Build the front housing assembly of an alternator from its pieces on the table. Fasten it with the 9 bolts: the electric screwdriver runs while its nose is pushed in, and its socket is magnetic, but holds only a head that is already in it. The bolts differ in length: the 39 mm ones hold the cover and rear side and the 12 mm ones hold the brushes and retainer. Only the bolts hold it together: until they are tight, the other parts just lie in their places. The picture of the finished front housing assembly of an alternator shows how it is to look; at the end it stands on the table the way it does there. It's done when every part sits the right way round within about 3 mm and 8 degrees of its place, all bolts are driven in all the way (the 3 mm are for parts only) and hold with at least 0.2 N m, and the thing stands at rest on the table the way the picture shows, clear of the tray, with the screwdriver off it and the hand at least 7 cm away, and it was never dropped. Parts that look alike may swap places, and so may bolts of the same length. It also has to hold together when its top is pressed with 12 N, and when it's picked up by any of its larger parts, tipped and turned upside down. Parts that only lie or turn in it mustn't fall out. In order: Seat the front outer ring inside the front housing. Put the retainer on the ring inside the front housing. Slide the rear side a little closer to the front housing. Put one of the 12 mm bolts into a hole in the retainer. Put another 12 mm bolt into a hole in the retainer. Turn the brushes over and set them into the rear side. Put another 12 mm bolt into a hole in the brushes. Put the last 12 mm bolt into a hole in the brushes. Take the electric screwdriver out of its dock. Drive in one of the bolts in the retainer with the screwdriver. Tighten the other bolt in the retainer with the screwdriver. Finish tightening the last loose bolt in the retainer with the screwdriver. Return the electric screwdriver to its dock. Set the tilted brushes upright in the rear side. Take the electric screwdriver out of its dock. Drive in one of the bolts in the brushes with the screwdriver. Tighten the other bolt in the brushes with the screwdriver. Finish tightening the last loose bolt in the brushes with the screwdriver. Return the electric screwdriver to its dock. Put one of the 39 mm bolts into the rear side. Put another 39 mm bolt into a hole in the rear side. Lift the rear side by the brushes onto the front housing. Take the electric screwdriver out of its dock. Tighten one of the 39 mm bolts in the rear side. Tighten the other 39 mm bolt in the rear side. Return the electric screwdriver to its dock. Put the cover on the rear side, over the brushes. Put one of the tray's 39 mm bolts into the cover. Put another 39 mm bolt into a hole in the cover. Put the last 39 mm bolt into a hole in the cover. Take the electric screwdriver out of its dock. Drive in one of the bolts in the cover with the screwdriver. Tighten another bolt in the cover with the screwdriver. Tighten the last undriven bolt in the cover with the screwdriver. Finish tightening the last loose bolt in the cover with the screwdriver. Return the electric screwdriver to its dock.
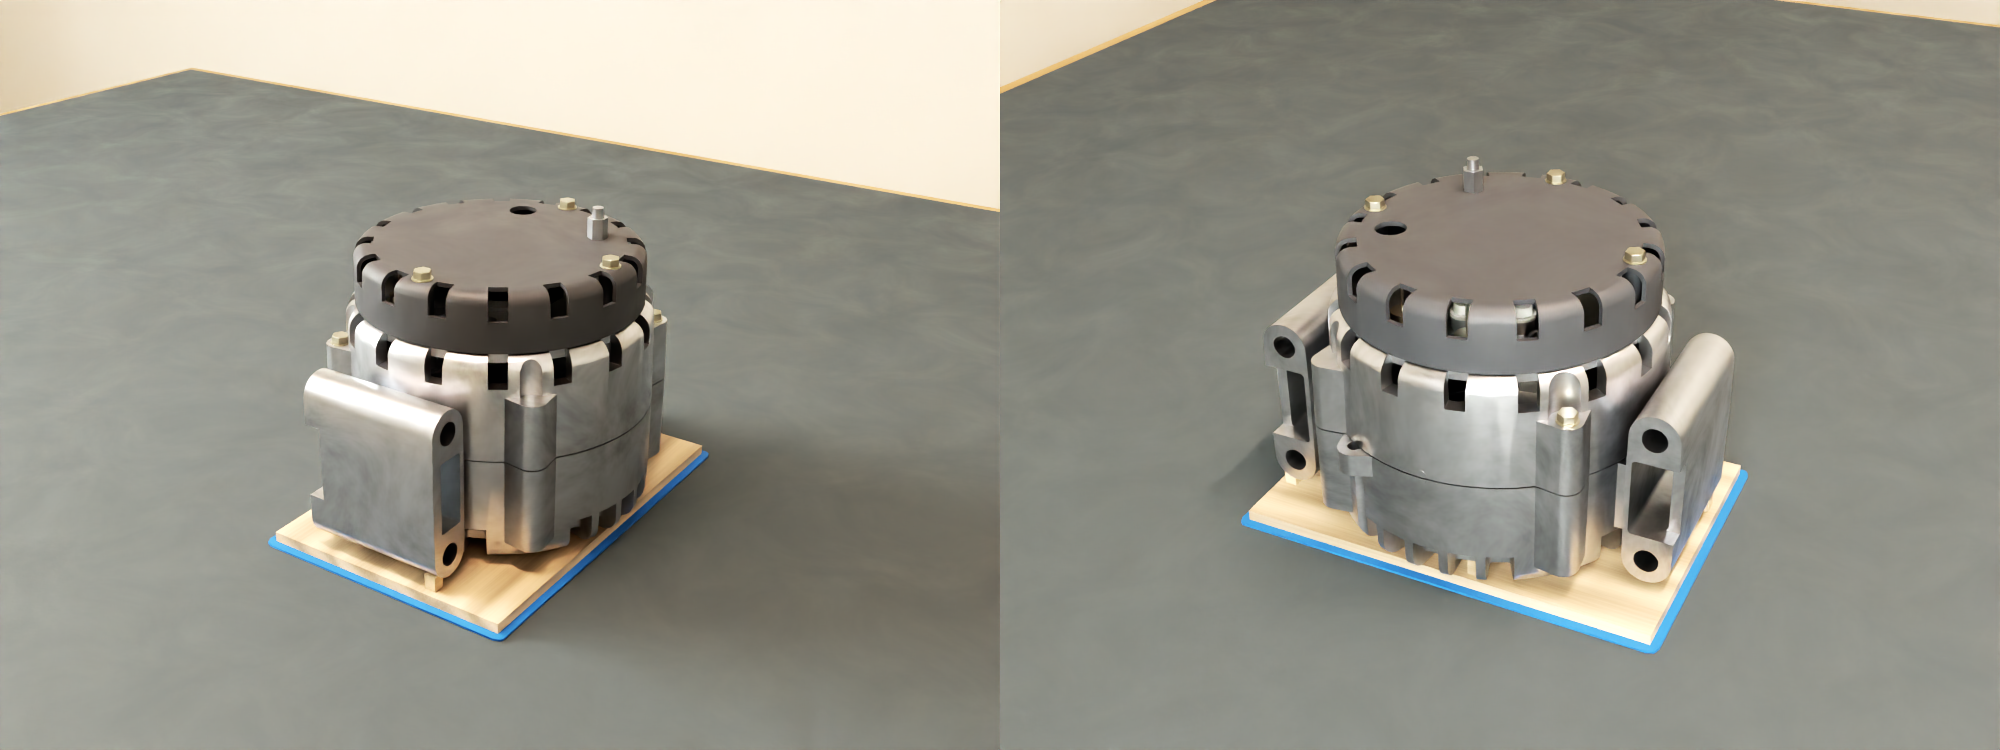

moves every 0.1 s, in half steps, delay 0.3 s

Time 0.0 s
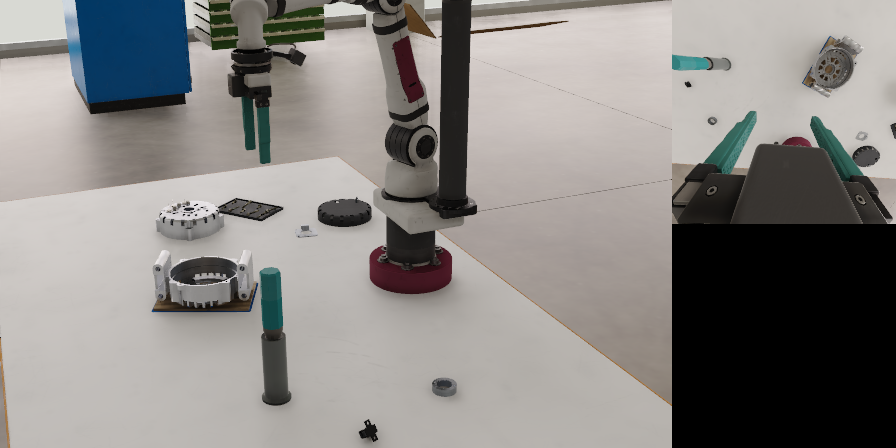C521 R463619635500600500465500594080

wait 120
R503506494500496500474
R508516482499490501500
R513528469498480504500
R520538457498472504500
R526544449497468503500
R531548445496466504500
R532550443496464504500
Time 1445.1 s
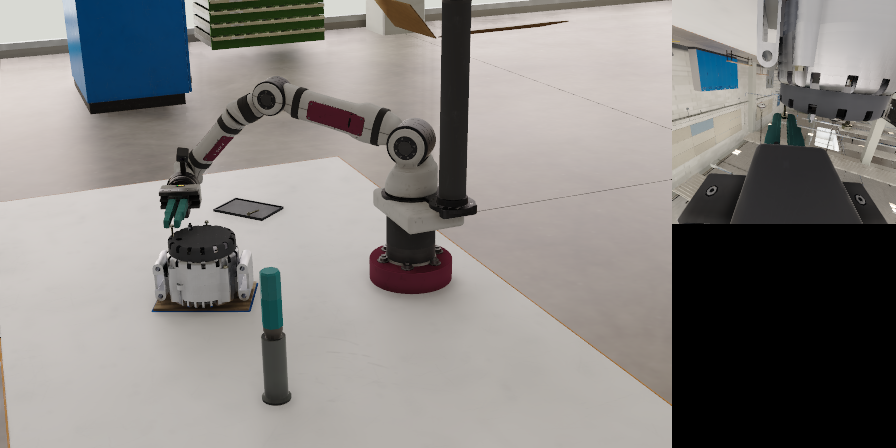C521 R416663668501509400600500501008

R500510500
R500510500
hold
hold
hold
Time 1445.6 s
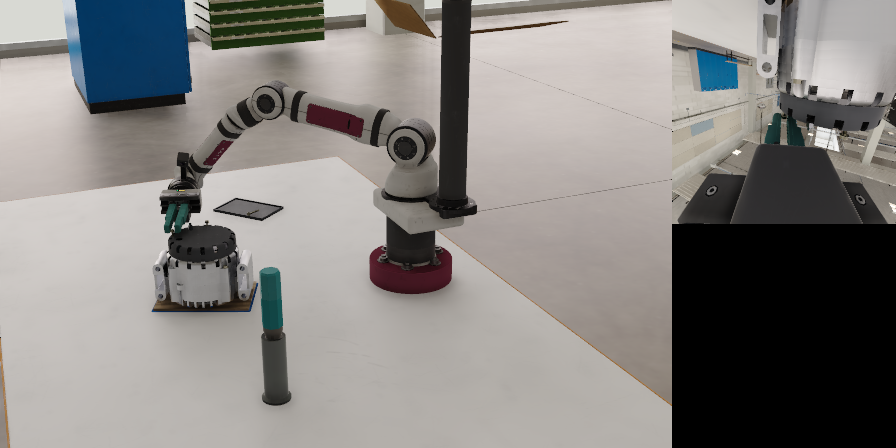C521 R416666668501509400600500501008

hold
hold
R500502500500500500514
R500502500500500500505
hold
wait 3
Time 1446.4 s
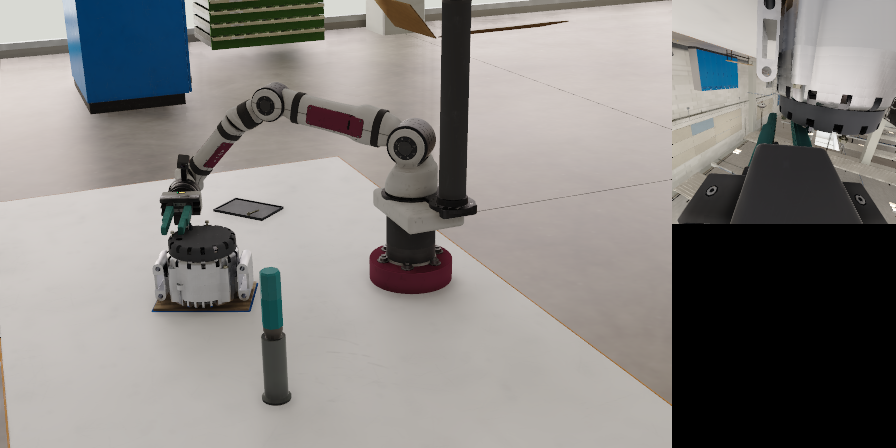C521 R416666668501508400600500501021

hold
R500492500
R500480500
R500472500
R499470499
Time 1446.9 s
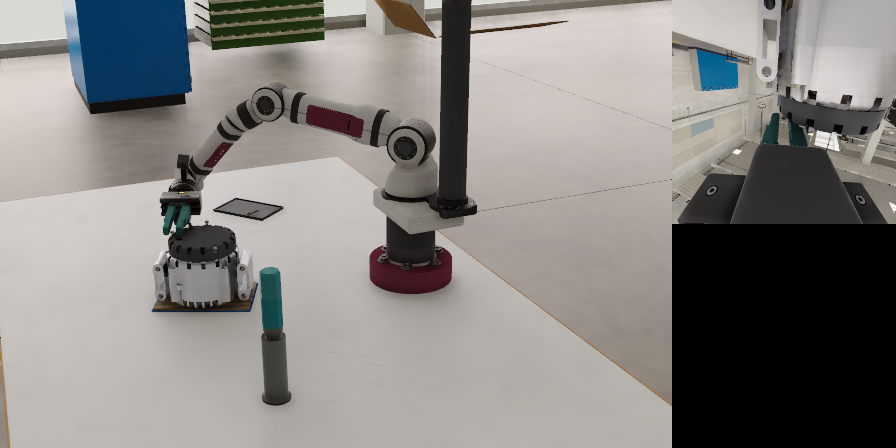C521 R416665668501508400600500501013

R499478499
R500490500
hold
hold
hold
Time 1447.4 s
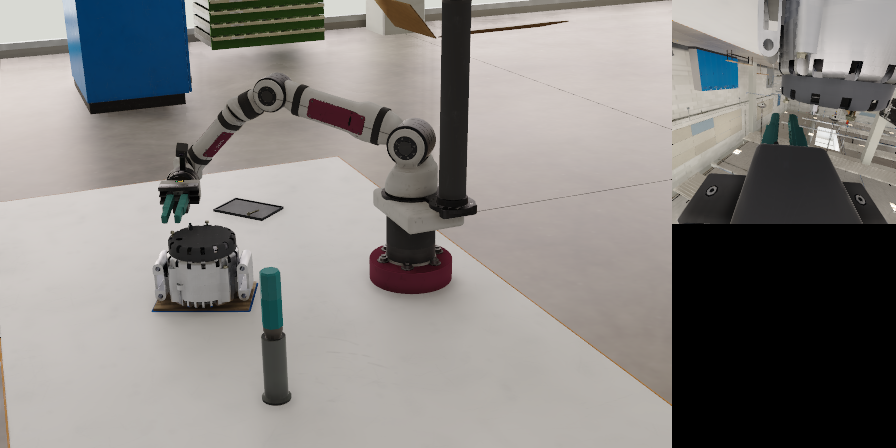C521 R415659668501509400600500501013

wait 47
R500500500500500500513
R505496506504498504500
R509492516509496510500
R514488525515494513500
R518486532519492518500
R520486536523488522500
R521486538524486524500
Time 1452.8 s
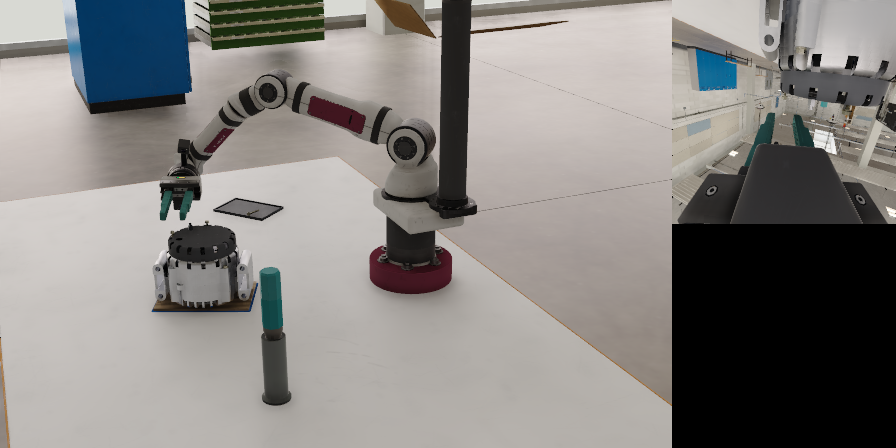C521 R417658671503515401600506504026

R519488539526484522500
R517492539526484522500
R515498538526482522500
R512502537524482521500
R508506536523482520500
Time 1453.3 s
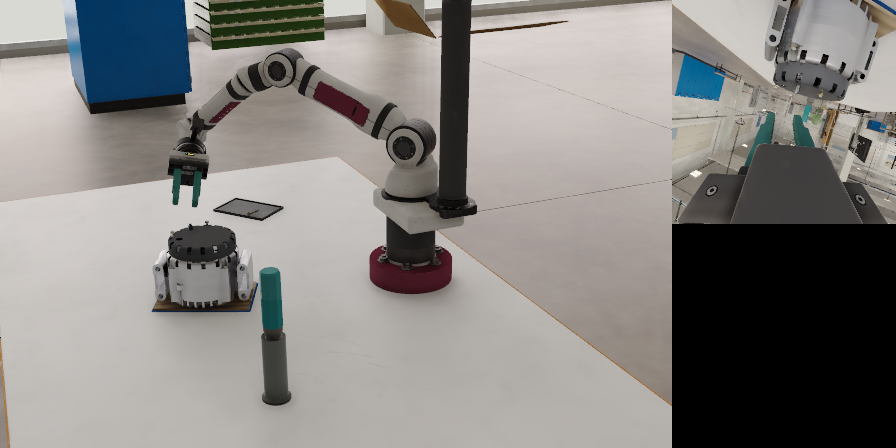C521 R423654681508538408595525519026

R507510537525480518500
R505514538526478517500
R504516540526478517500
R502518541526478517500
R502518541525476515500
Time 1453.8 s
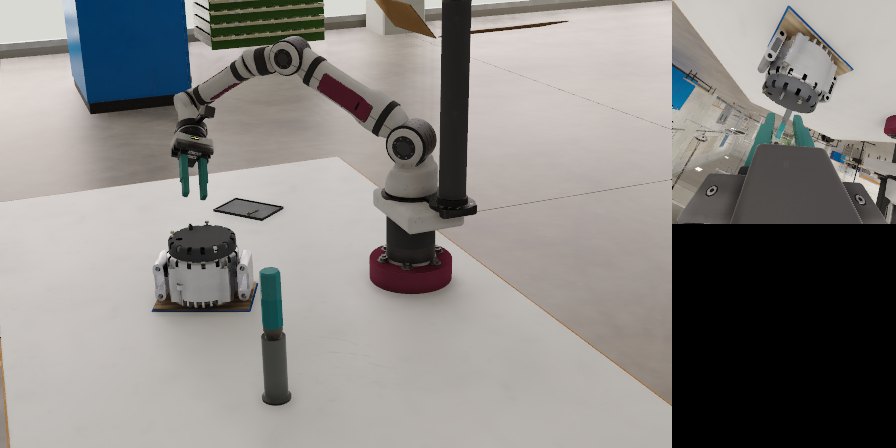C521 R425656690514559420585534540026

R504518540523476514500
R506518543524474511500
R506518546525474510500
R505518547525474510500
R505518547525472507500
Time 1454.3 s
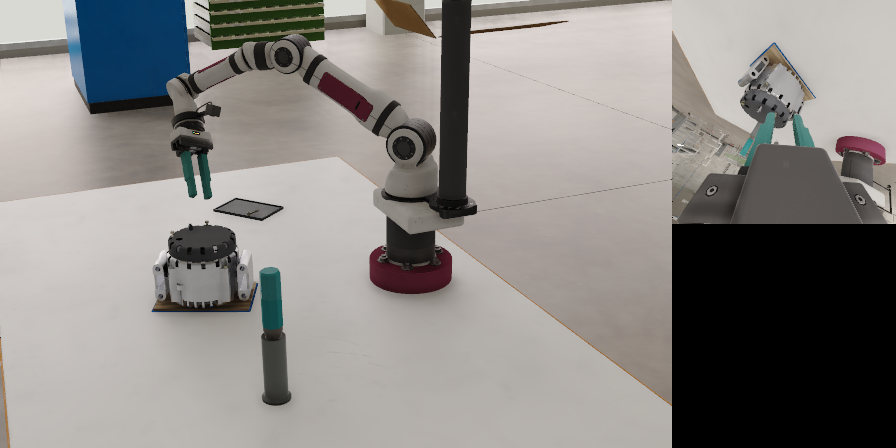C521 R426661702519577439569533564026

R506516546522470504500
R506516546521470502500
R506516546523470501500
R509518546523470501500
R509518546520470498500
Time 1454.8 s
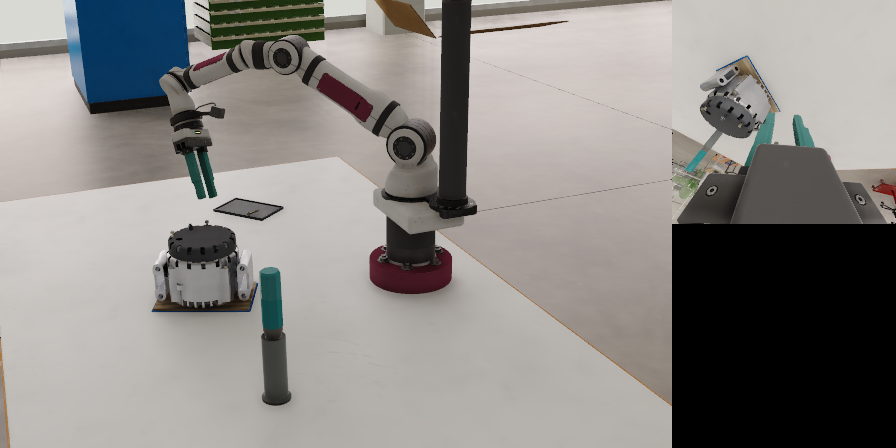C521 R428666714527589464547521586026

R509518546520468495500
R511518544520468495500
R512518546519468494500
R512518549517468490500
R512518549516468488500
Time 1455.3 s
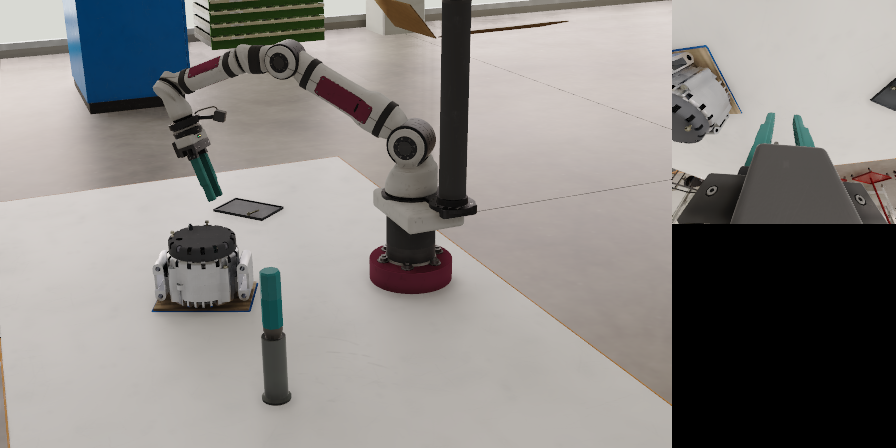C521 R431671728535593493517501599026

R515516546516468488500
R516516547515468487500
R515518546513470485500
R513518547512470484500
R513518547511470482500
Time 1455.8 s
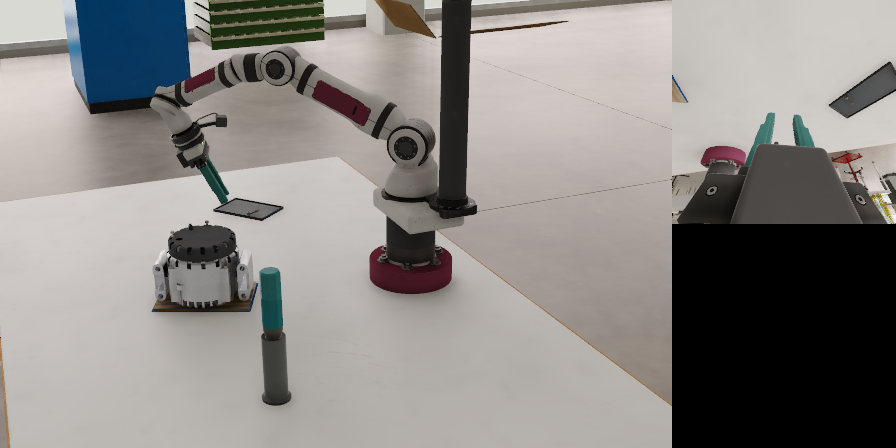C521 R435676740543589516489488599026

R513518545512470481500
R512518543511470479500
R511516544509470481500
R512518546508472479500
R511518547510472478500
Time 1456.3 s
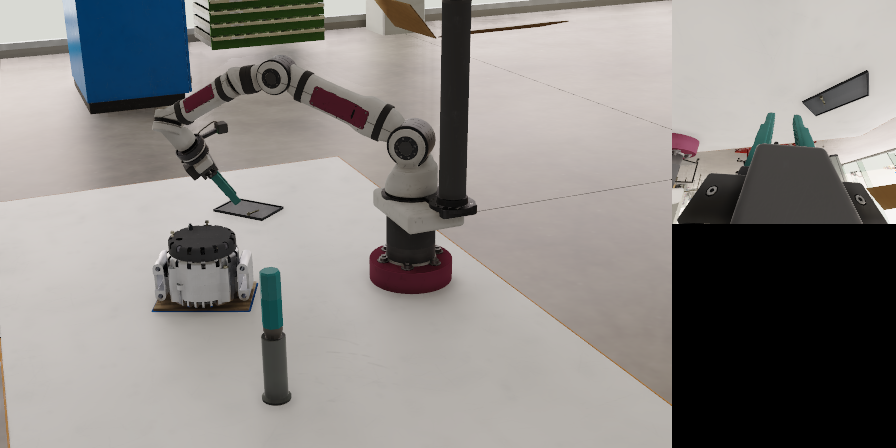C521 R439681754550577540457483588026

R509520551510472478500
R506522554508472476500
R503522557508472476500
R504522555507474478500
R505520553507476480500
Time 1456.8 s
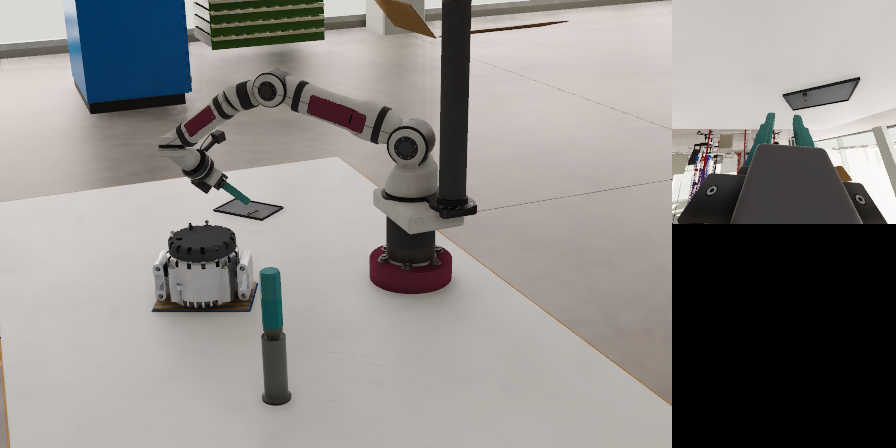C521 R442686768552563558432489572026

R504518543505482485500
R503514530503486489500
R502506520502492493500
hold
hold
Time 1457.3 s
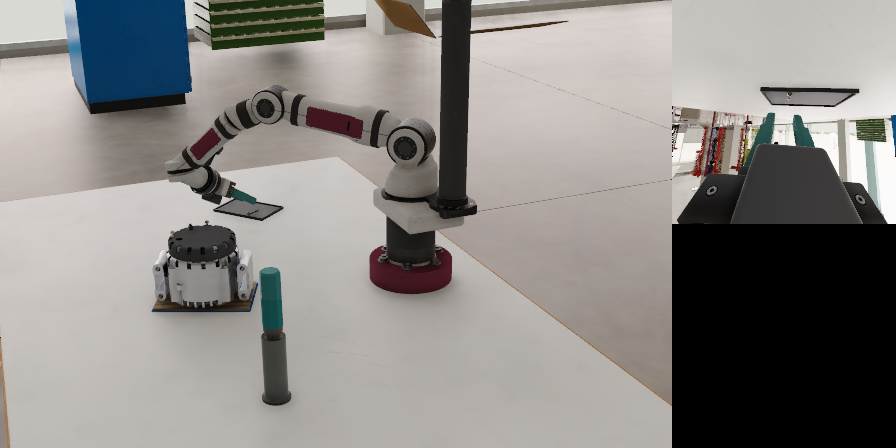C521 R443691780549552570419498559026

hold
hold
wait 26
R500506500500500500487
R499520499
R497528500500502500500
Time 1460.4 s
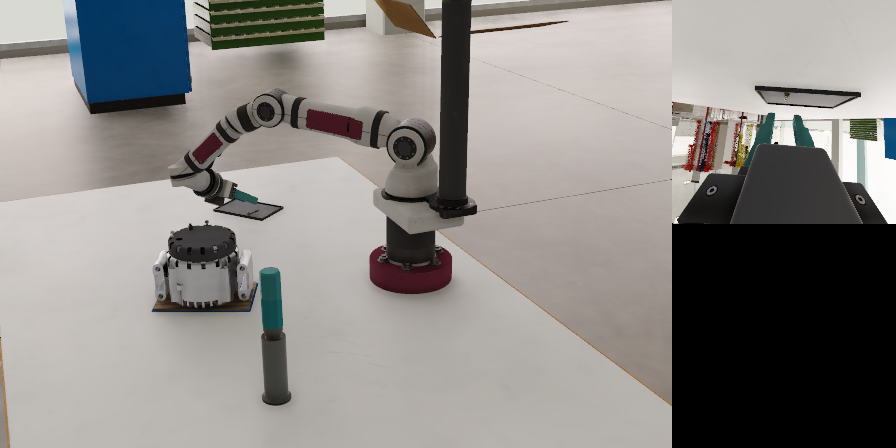C521 R443691782549551571418500557026

R499526501
R500522500
R500520500
R500518500
hold
